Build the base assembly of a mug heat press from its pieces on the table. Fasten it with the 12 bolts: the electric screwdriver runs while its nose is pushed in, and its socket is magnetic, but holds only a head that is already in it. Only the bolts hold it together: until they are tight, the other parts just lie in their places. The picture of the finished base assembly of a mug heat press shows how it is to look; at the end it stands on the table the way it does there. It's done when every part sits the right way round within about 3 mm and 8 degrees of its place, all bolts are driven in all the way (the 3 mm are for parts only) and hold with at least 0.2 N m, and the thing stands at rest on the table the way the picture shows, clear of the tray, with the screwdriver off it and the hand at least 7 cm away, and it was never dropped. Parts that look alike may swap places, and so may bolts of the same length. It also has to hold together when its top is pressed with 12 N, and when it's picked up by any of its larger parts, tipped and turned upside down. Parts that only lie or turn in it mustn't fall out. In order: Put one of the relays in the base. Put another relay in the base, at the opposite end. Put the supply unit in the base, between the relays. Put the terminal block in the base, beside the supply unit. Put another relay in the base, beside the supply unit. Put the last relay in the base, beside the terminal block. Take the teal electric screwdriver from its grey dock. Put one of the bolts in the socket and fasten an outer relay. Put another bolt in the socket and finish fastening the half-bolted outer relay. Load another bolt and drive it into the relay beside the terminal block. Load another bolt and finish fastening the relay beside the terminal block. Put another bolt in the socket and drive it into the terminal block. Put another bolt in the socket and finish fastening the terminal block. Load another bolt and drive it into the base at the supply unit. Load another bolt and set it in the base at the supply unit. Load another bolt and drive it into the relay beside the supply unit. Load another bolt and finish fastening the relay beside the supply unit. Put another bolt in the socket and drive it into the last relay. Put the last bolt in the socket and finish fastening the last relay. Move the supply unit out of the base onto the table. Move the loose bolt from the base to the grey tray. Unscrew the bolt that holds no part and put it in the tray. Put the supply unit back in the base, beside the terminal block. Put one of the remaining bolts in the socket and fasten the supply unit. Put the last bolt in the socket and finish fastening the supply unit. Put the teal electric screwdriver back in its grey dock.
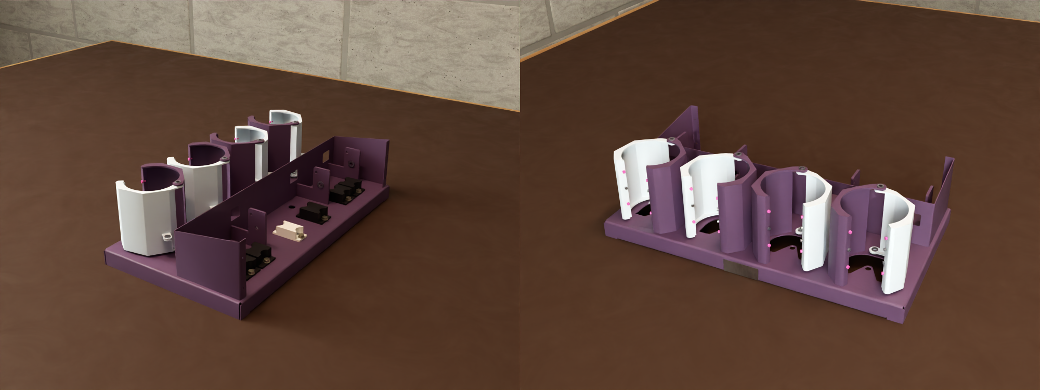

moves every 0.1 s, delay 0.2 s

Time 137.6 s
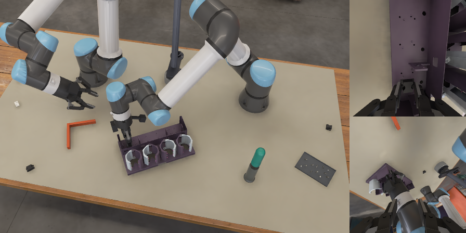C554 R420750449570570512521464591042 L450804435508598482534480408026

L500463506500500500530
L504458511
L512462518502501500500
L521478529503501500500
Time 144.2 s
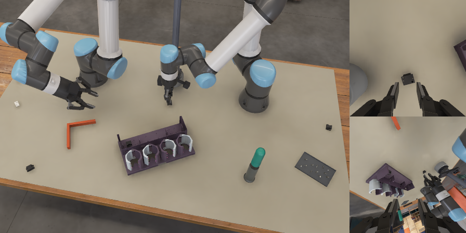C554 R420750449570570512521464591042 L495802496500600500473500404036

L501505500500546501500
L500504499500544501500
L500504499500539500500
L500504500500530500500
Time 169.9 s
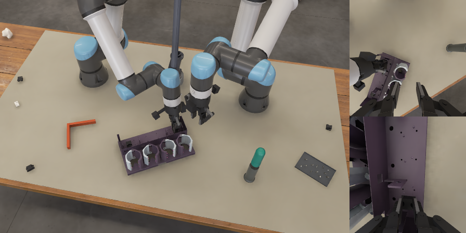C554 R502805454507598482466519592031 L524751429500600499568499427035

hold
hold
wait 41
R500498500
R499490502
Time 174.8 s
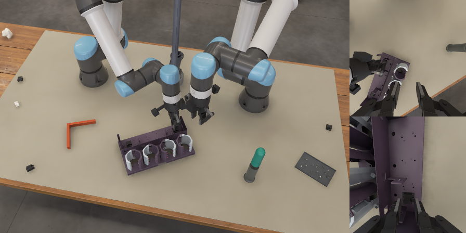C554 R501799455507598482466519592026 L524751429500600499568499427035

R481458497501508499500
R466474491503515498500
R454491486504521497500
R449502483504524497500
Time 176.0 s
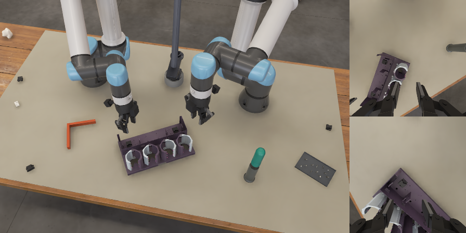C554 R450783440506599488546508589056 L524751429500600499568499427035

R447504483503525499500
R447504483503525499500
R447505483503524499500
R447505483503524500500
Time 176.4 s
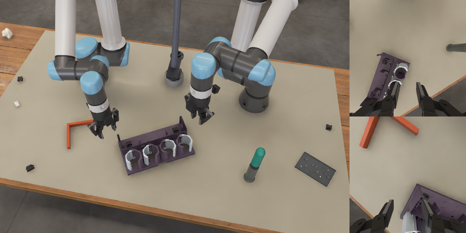C554 R428784432505599491575502566056 L524751429500600499568499427035

R447504482503525500500
R448503482503525500500
R448503483502525500500
R448503483502525500500
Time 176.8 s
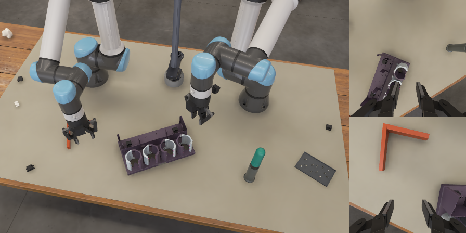C554 R405786425504600494594498534056 L524751429500600499568499427035

R448503482502524500500
R447503482503524500500
R447504483502524501500
R447505483502525501500
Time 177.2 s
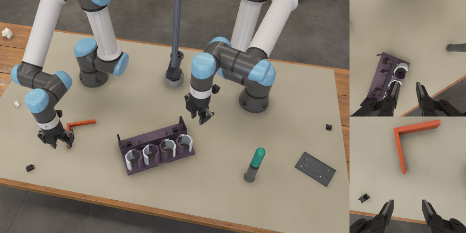C554 R382787417503600496600497497056 L524751429500600499568499427035

R448505483502525501500
R451506483502523501500
R455509485502521501500
R468518490501515501500
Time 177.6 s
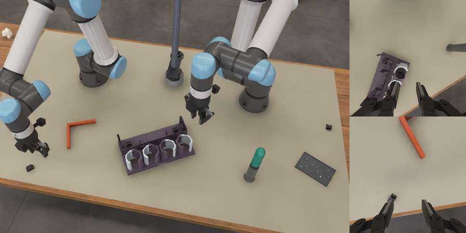C554 R359789410502600499592498461056 L524751429500600499568499427035

R481526494500509501500
R492524498500504501500
R498516500
R501508500
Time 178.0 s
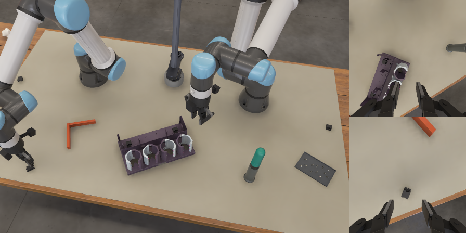C554 R347797406501600501582499443056 L524751429500600499568499427035

hold
hold
hold
hold
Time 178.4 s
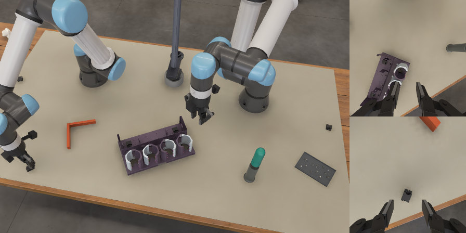C554 R347800406501600501582500443056 L524751429500600499568499427035

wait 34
R499501500500502500477
R498505499500511500500
R497509499500519500500
R497511500500521500500
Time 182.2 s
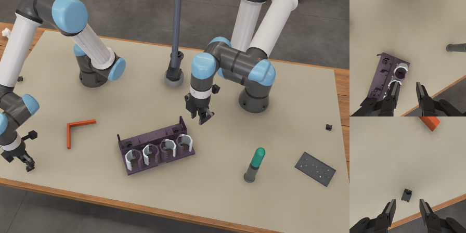C554 R347801406501600501580500440034 L524751429500600499568499427035

R498512500500520500500
R499512499500513500500
R499510500500506500500
R499507500
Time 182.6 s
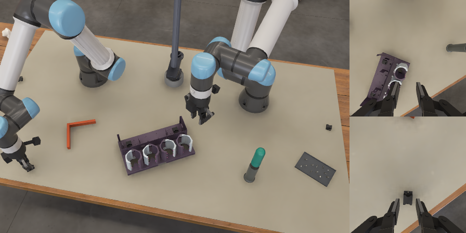C554 R346806406501600501559500419033 L524751429500600499568499427035

R500504500499500500486
hold
hold
hold
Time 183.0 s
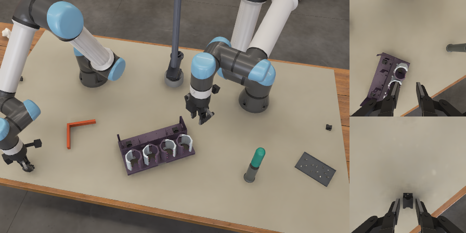C554 R346808406501600500557500418021 L524751429500600499568499427035

R500500500500500500490
R500500500500500500490
R500500500500500500490
hold
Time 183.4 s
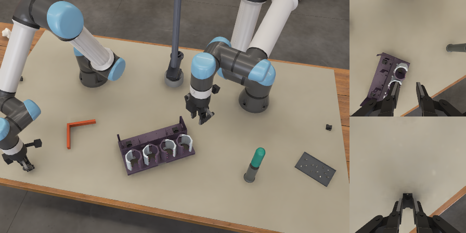C554 R346808406501600500557499418020 L524751429500600499568499427035

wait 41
R500496500 L496500501500500502495
R500486500 L487500504497501506500
R502475502501499499500 L475500508494502511500
R509467506503496496500 L462500513490503517500
R520466511505491492500 L452499516487504521500
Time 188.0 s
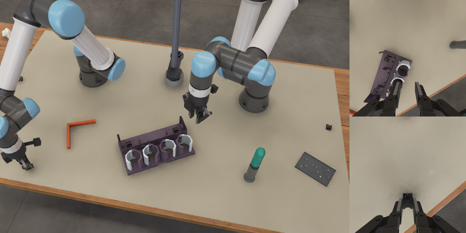C554 R346804406501600500557499418020 L520751430494600496567501426030

R534473518506485485500 L449498517486505523500
R543482523507482480500 L449497518485505524500
R547485526507480478500 L449497518485504524500
R548487527507480476500 L449497518485504524500
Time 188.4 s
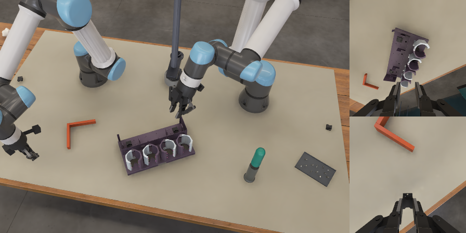C554 R357792412516598508570495428020 L499751436465591480561506421030

R548486526505480475500 L448498519484504524500
R548487525504481474500 L448498519484504524500
R548486524502482473500 L450497518484504524500
R548486524501483472500 L451497518483503523500
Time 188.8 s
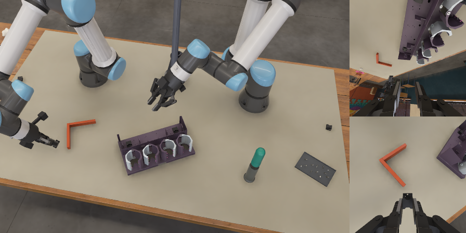C554 R377785423543587523583473450020 L477750445436569465554507416030

R548486525499484472500 L450498519483503523500
R547486525498486471500 L449498518484503523500
R547486525498487470500 L452498513486502521500
R547486526497488470500 L455500507488501517500
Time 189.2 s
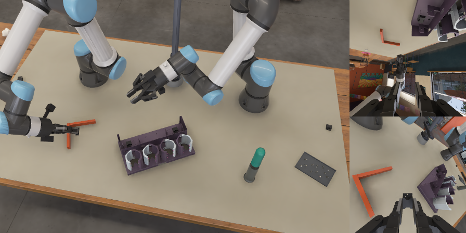C554 R398779434565567536576441471020 L456748453418536455549503413030

R547486526496490470500 L462501499492501511500
R547486525495492470500 L469502494495501506500
R546486524494494469500 L478502492
R544486523494495471500 L487502494499500502500
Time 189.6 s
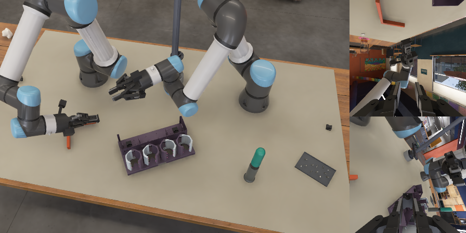C554 R418773445581537545548413486020 L438748454413513453547500412030

R537488520495497475500 L494501496
R530490517496499479500
R521493511497500485500
R512496506498500491500
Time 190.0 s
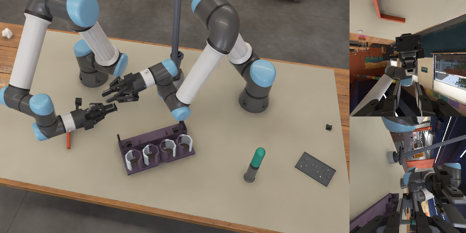C554 R436767454587508548511401497020 L433749452412510453547500412030

R506499503
R502500501
hold
hold
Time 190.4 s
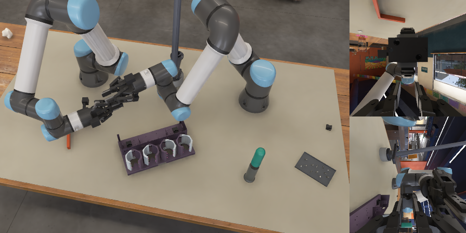C554 R440766457588500548500400499020 L433749452412510453547500412030

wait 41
R500500500501500500500
R500500500507500504500
R500500500516500509500
R500500500525500515500
R500500500533500519500
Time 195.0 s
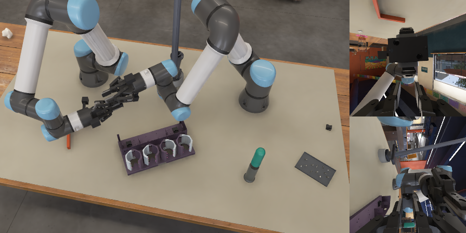C554 R440766456588500548504400491020 L433749452412510453547500412030

R500499500537501521500
R500500500538501521500
R500500500538501522500
R500500500538501522500
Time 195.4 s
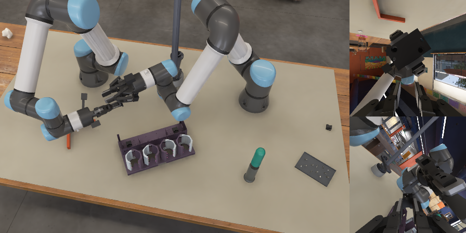C554 R440766456588500548530422445020 L433749452412510453547500412030

R500500500538501522500
R500500500539501521500
R500500500538502521500
R500500500539502522500
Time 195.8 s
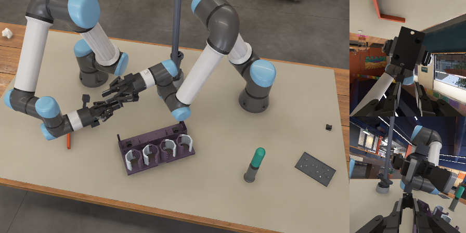C554 R440766456588501547546477414020 L433749452412510453547500412030

R500500500539501522500
R500500500539501521500
R500500500538502521500
R500500500538502521500
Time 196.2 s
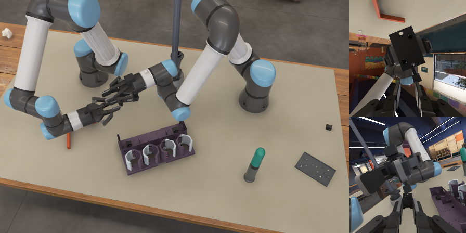C554 R440766456588502547541543420020 L433749452412510453547500412030

R500499500538502521500
R500499500537502521500
R500500500533501518500
R500500500527501514500
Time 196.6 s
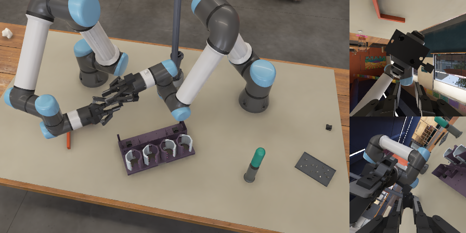C554 R440766456589503546518590459020 L433749452412510453547500412030

R501500500520501511500
R500500500513501507500
R500500500507500504500
hold
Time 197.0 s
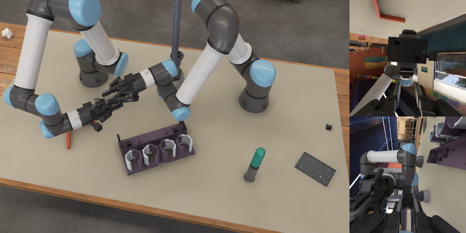C554 R440766456589504546499600495020 L433749452412510453547500412030

R500500500500500500500
R500500500
hold
hold
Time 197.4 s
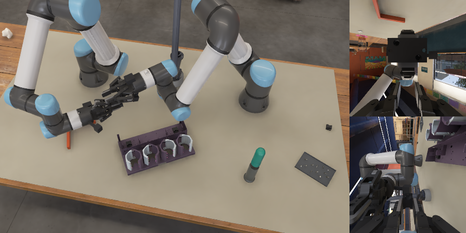C554 R440766456589504546497600499020 L433749452412510453547500412030

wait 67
R500499501 L501500501
R497493506497500498500 L509499505
R493486513492499496500 L519497510
R489477521487499493500 L526494514499500499500
R486469526483499490500 L530492516496500498513
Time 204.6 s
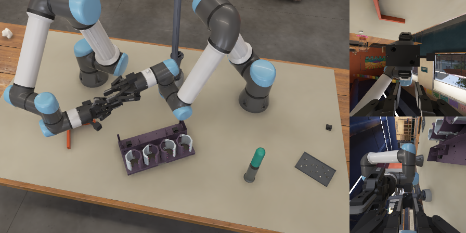C554 R439764458589503546499600495020 L436748454412510453547500412030

R488462523476499486500 L530483516488501495500
R492458515470497483500 L527468516479501491500
R501459499468496481500 L524464515470501487500
R508465483468497480500 L522468514463501484500
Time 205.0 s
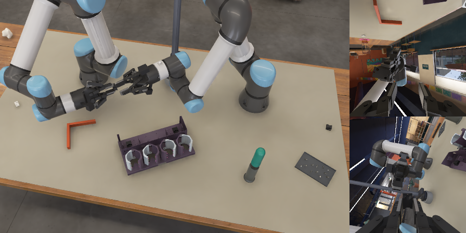C554 R435750468589502546515592465019 L448742461412508452546486412043

R512474476473498482500 L520483512461500482500
R512482475480499485500 L516498510461500482500
R510489481487500490500 L502506502468499486500
R507493486491500493500 L487507494478499490500
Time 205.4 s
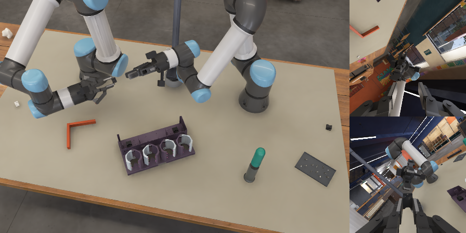C554 R438736461587502549537562431020 L458731467413503450535433435043

R504497493 L482505490488500495500
R502499497 L486502491
R501500499500501499500 L492501495
L497500499
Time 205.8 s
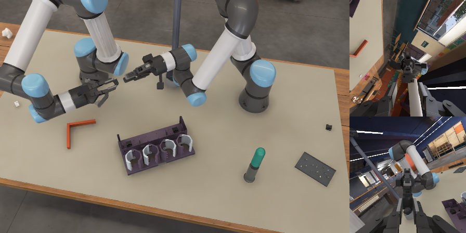C554 R440733456587500549542551425020 L453734464414499449526413457043

hold
hold
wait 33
L497500497500499500500
L492500494500499499500
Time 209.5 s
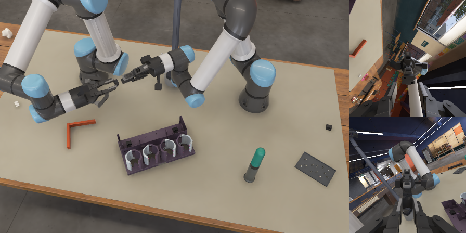C554 R441733456587499548542550425020 L452734463414499449526413457043

L489500493500499499500
L490500493
L493500495
hold
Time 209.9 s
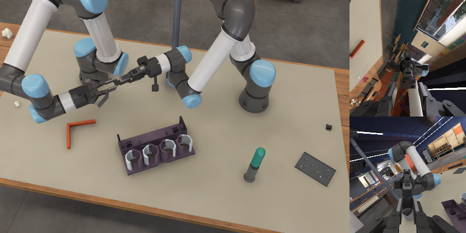C554 R441733456587499549542550425020 L448734461414500448526413457043

L499500499
L500500499500500500489
L500500500
hold
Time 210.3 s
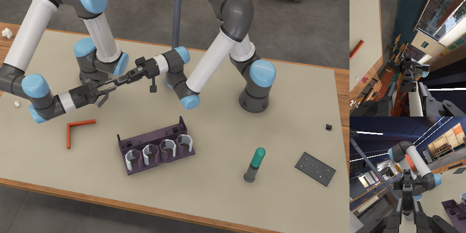C554 R441733456587499548542550425020 L447734460414500448526413457043

L500500500500500500497
hold
hold
L500500500500500500490
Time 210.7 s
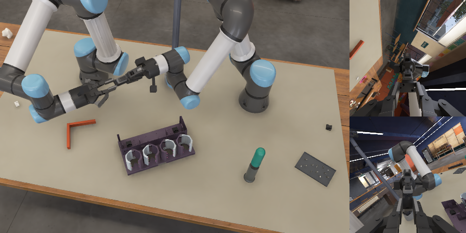C554 R441733456587499549542550425020 L447734460415500448526413458033

hold
hold
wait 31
R500500500500500500514
R500500500500500500513
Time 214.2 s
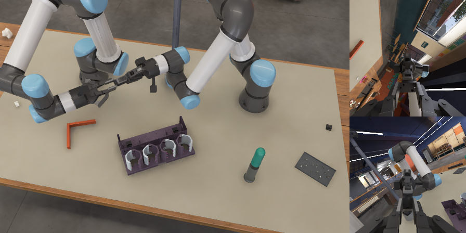C554 R441733456587499549542550425020 L447734460415500448526413458033

hold
hold
R495500498 L504500503501500500500
R486500493 L513500508
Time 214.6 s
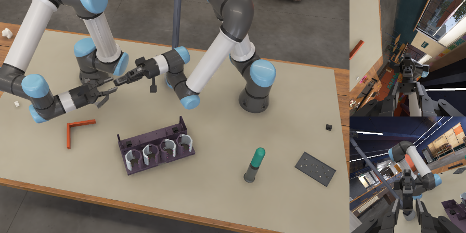C554 R441733456587499549542550425033 L447734460415500448526413458033

R478500488497500499500 L516500510507500504500
R474500485490500495503 L512500508519500512500
R477500486481500489503 L505500504529501518500
R486500491471500483494 L498500499535501521500
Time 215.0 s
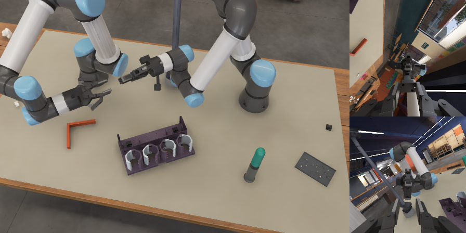C554 R434733453588500548543547423034 L452734463414500448530418450033

R494500496465500480500 L493500496537501522500
R497500498463500479500 L492500496537501522500
R496500498462499478500 L493501496537501522500
R496500498461499478500 L493500496537501522500
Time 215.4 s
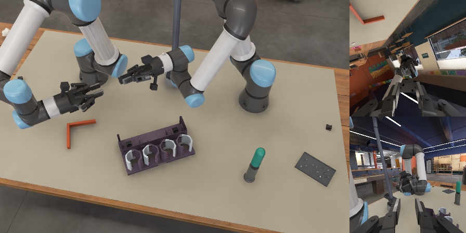C554 R428733449588500548548497412030 L451734463414500450548467418033

R497500499462500479500 L493500496534501520500
R499500500463500479500 L494501497529501517500
R506500503468500482500 L496501498523501513500
R517500509478500487500 L497500499516501509500
